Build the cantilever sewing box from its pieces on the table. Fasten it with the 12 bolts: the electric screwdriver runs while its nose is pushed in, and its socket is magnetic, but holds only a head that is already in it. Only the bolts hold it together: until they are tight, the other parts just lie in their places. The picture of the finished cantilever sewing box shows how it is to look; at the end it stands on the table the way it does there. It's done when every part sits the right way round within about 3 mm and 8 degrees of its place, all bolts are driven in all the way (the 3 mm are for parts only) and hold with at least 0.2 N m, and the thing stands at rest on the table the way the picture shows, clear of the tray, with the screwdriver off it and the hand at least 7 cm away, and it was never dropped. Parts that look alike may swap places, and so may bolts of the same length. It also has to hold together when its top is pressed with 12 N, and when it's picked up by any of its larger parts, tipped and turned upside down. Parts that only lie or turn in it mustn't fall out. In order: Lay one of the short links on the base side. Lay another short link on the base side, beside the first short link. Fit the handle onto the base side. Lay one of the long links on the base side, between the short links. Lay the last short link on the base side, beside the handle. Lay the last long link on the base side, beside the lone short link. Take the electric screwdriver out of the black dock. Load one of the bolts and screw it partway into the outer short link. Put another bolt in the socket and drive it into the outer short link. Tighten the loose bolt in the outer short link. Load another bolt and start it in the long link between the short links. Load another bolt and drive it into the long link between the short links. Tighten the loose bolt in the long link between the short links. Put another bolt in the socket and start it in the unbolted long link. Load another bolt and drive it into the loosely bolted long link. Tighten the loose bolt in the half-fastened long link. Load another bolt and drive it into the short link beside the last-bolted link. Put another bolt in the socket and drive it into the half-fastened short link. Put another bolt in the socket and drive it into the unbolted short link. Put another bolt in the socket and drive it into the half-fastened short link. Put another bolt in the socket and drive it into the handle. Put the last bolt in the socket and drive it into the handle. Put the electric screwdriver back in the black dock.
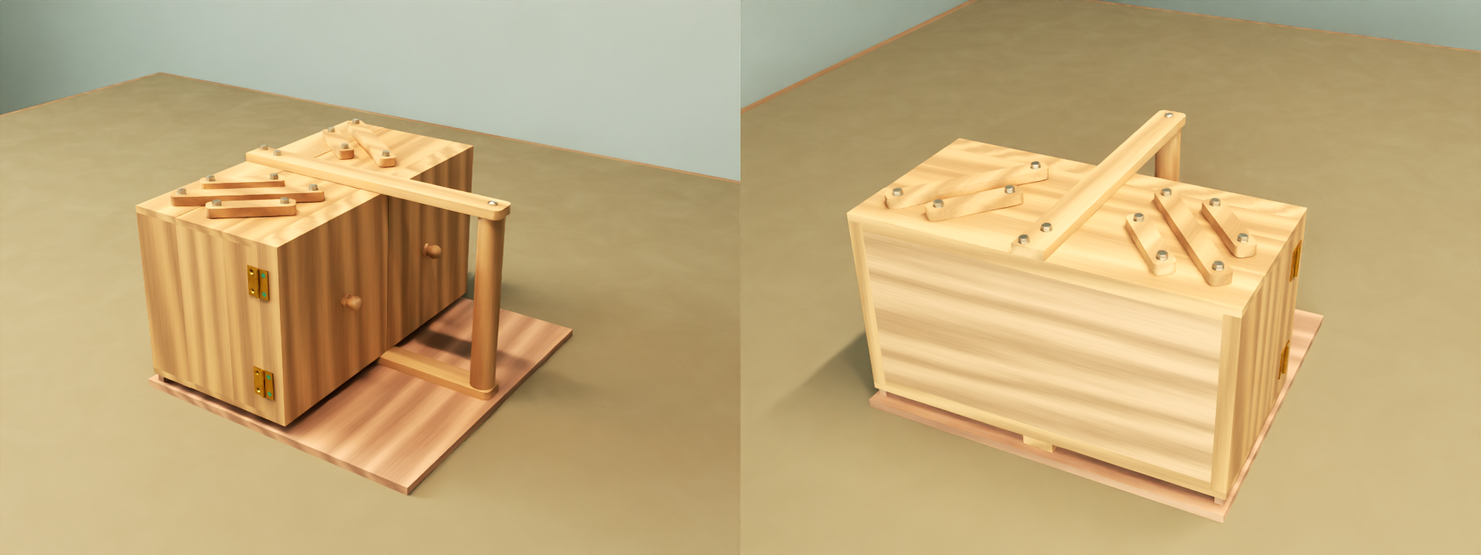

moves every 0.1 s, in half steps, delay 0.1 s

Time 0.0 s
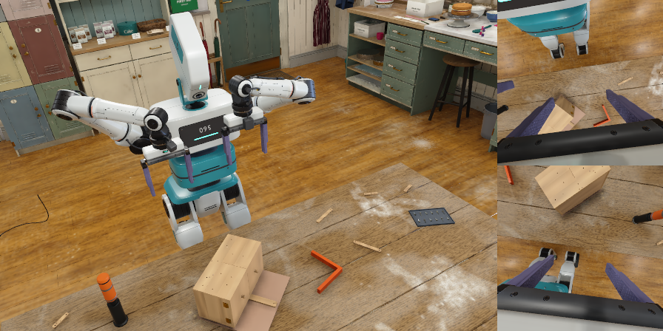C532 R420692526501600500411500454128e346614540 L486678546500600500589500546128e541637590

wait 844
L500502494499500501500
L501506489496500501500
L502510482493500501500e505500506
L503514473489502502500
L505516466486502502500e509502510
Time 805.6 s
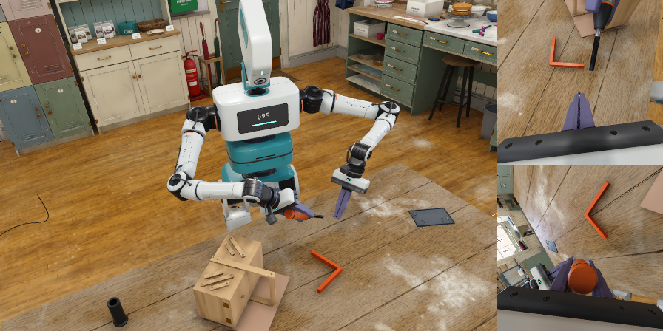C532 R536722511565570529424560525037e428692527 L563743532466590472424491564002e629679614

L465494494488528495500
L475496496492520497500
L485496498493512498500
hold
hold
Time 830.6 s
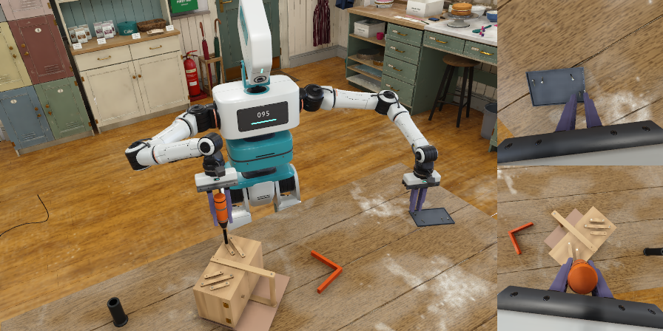C532 R466705490505597475402500479037e395663534 L651764561500600500401500489018e631673630

R500512500
hold
hold
R499512499
hold
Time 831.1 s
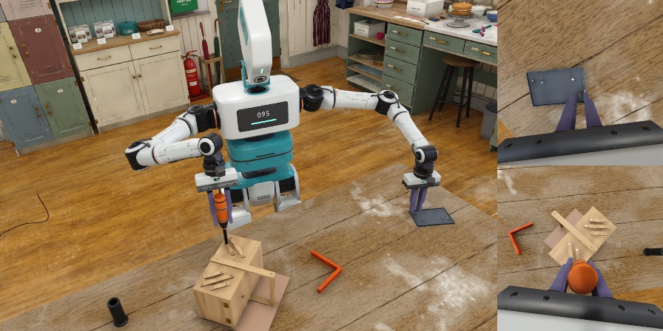C532 R466705490505597475402500479037e395663534 L651764561500600500401500489018e631673630

hold
hold
Re506524498
R500512500
hold
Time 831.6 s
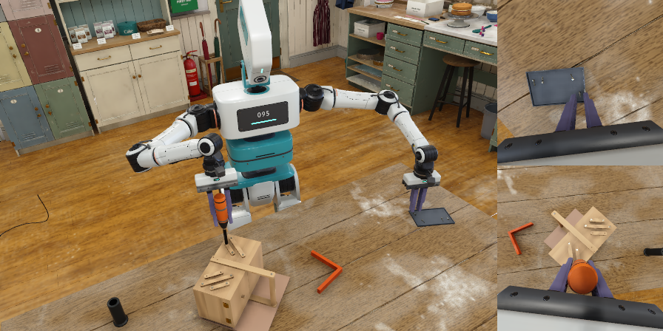C532 R466706490505597475402500479037e396666534 L651764561500600500401500489018e631673630

hold
hold
R499512499
hold
hold
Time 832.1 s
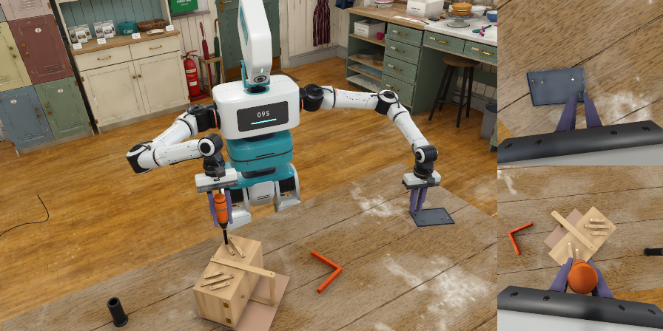C532 R466706490505597475402500479037e396666534 L651764561500600500401500489018e631673629

R500512500
hold
hold
R500512500
hold
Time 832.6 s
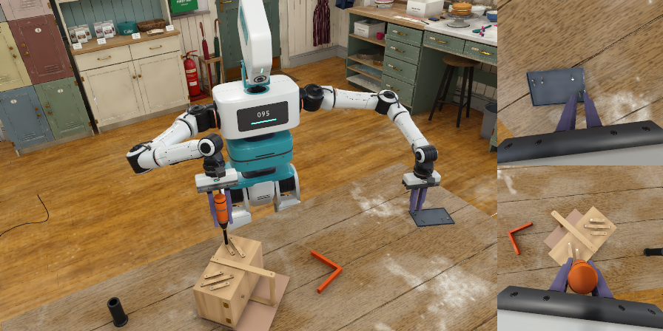C532 R466706490505597475402500479037e396666534 L651764561500600500401500489018e631673629

hold
hold
R500512500
hold
hold
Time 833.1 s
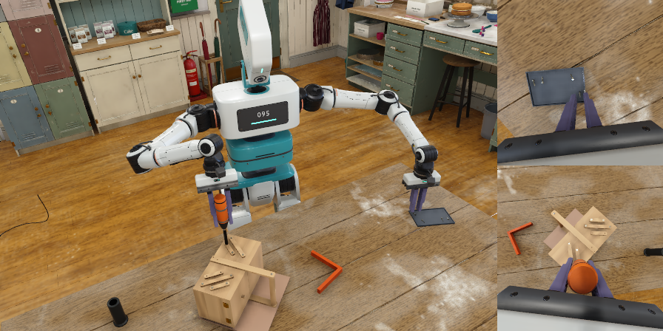C532 R466706490505597474402500479037e396666534 L651764561500600500401500489018e631673629

R500514500
hold
hold
hold
hold
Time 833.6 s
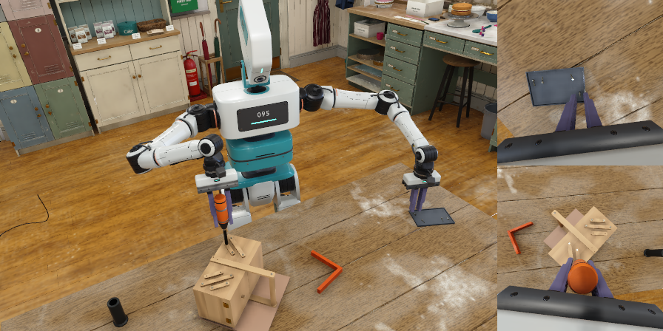C532 R466706490505597474402500479037e396666534 L651764561500600500401500489018e631673629

hold
R499514499
hold
hold
hold
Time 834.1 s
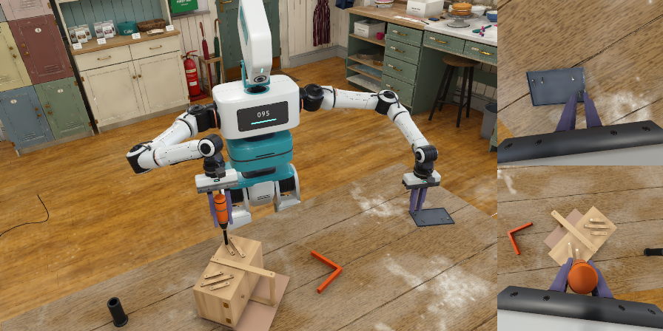C532 R466706490505597475402500479037e396666534 L651764561500600500401500489018e631673630

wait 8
L501502499500500500494
L501508499
L500516497500502500493
L500518497
L500516497
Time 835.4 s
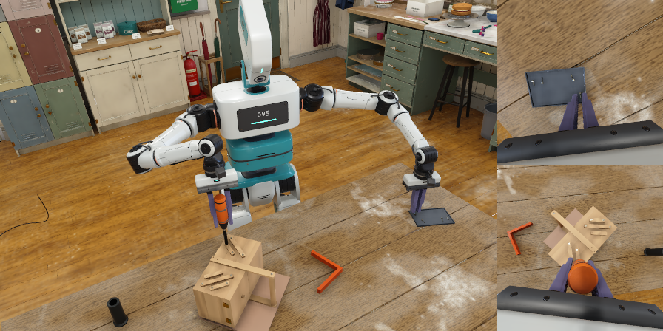C532 R466706490505597475402500479037e396666534 L652766560499600500401499490011e631674629

L499512499
hold
L500502500
hold
hold
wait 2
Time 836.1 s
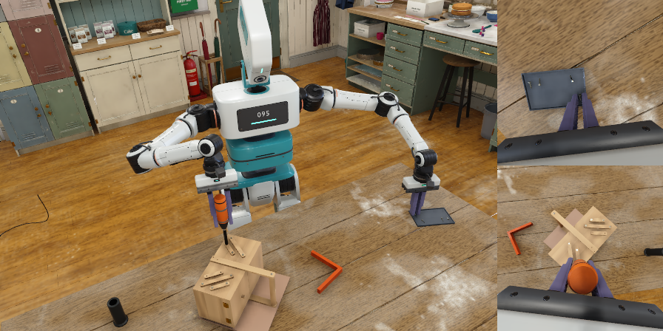C532 R466706490505597475402500479037e396666534 L652768560500600500401500490011e631675628

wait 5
L500502497500500500497
hold
R500514500 L499502499500500500506
hold
L500502500500500500497
hold
hold
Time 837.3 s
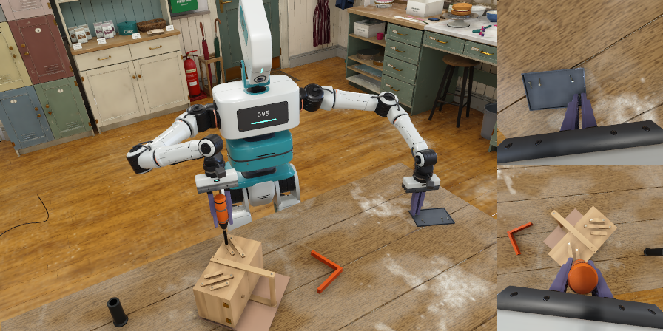C532 R466706490505597474402500479037e396666534 L652768560500600500401500490007e631675628

L500502500501500499506
hold
L500502500500500500506
hold
hold
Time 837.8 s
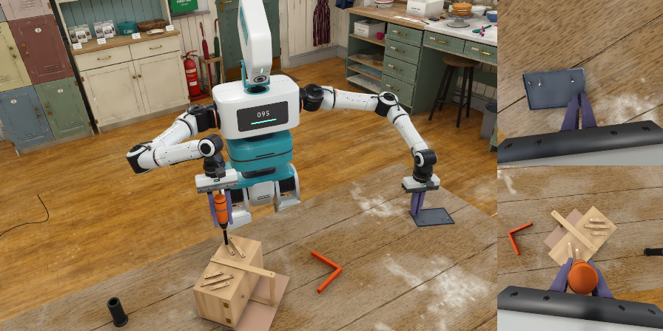C532 R466706490505597474402500479037e396666534 L651768560500600499401500490007e631674629

hold
hold
hold
hold
hold
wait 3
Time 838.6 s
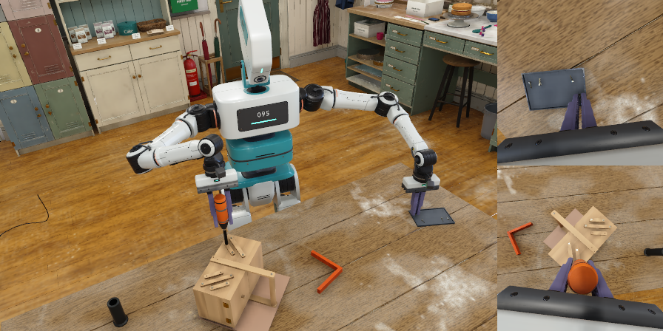C532 R466706490505597474402500479037e396666534 L651768560500600499401500490007e631674629

hold
hold
L501500499
L506496498
L510492494
L509496492
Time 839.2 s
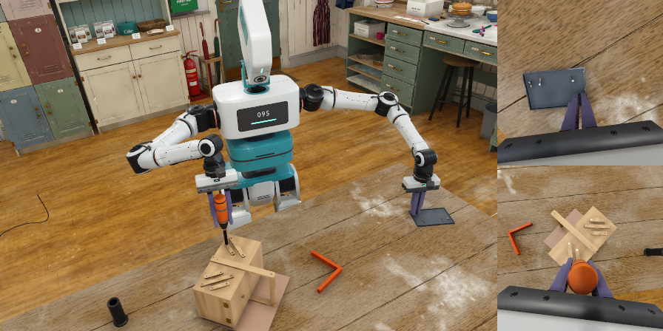C532 R466706490505597474402500479037e396666534 L652767560500600500401500490007e631675628

L505504493500500500514
L502506496500500500505
hold
hold
L501500499
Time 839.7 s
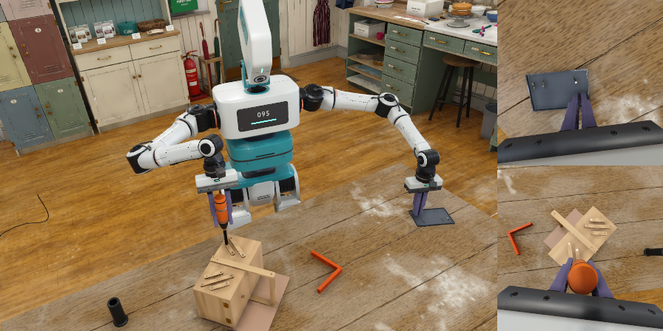C532 R466706490505597474402500479037e396666534 L653768559500600500401500490009e631675627

L501500499500500500496
hold
L497492500
L499484501501500499506
L500484506
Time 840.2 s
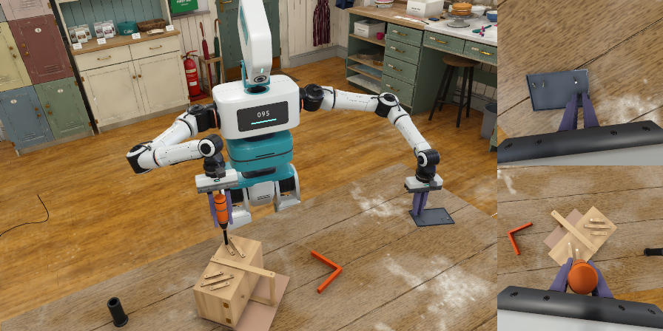C532 R466706490505597474402500479037e396666534 L653766560500600500401500490018e631674628

L501490507
L501496504
hold
hold
L500500500
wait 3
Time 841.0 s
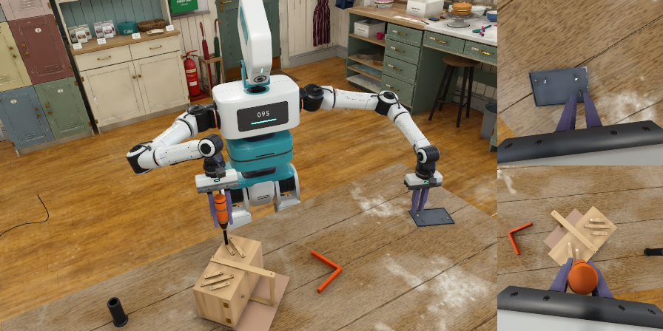C532 R466707490505597474402500479037e396666534 L653764561500600500401500490018e631674629

hold
hold
hold
hold
hold
hold
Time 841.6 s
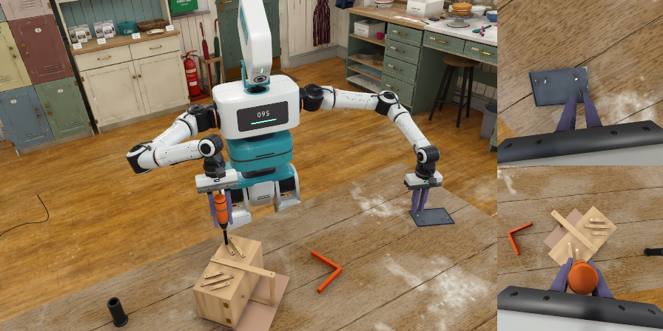C532 R466707490505597474402500479037e396666534 L653764561500600500401500490018e631674629

hold
hold
hold
hold
hold
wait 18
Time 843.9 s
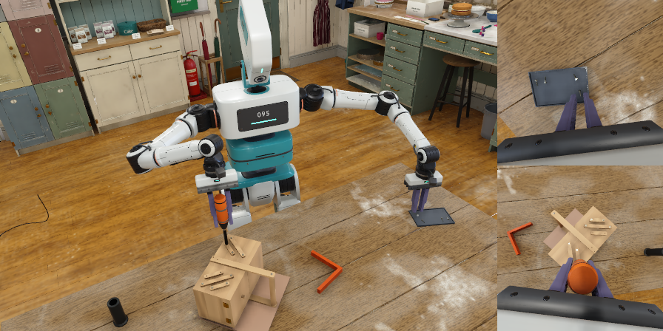C532 R466707490505597474402500479037e396666534 L653764561500600500401500490018e631674629

hold
hold
hold
hold
L499500499500500500496
L499504499
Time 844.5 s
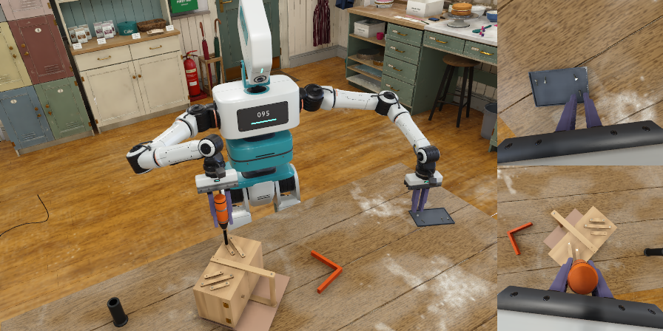C532 R466707490505597474402500479037e396666534 L653764561500600500401500490018e631674629

L500508500
L500512500
L500512500500500500496
L500512500
L500512500
